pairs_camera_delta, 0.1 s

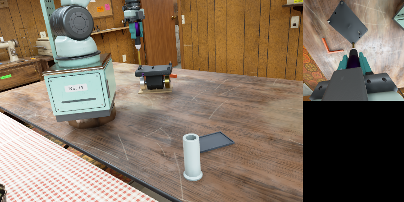R -73 -330 1286, 10 93 35, -70 32 -64, 35. Camera 408, -10 -93 -35

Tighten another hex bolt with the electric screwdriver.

position x=+0 y=+3 z=+1 rotation rx=+0.2 ry=+0.0 rz=+0.1 grip=-35
